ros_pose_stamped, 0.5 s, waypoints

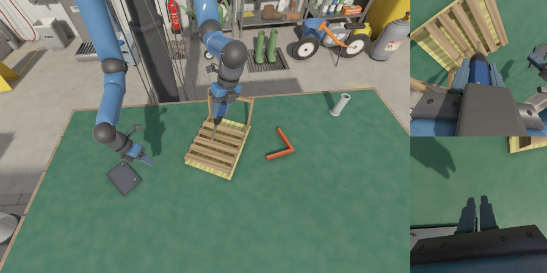R 500 -322 68, 23 34 -91, 78 50 39, 11. L 579 -12 249, -2 -23 -97, -8 -97 23, 34. Base. Camera 994 -290 802, -52 26 -81, 53 85 -6
right_pose: {position: {x: 0.4998, y: -0.3215, z: 0.0680}, orientation: {x: 0.455, y: 0.865, z: 0.210, w: 0.024}}
right_gripper: {position: 0.0113}
left_pose: {position: {x: 0.5790, y: -0.0117, z: 0.2488}, orientation: {x: 0.992, y: -0.043, z: -0.003, w: 0.118}}
left_gripper: {position: 0.0338}
base: {forward: 0.0000, left: 0.0000, turn_left: 0.000}

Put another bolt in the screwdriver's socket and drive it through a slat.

right_pose: {position: {x: 0.5125, y: -0.3766, z: 0.0680}, orientation: {x: 0.261, y: 0.947, z: 0.052, w: 0.179}}
left_pose: {position: {x: 0.6439, y: 0.0469, z: 0.2508}, orientation: {x: 0.998, y: -0.064, z: -0.005, w: -0.001}}
left_gripper: {position: 0.0240}
base: {forward: -0.0002, left: -0.0002, turn_left: 0.001}
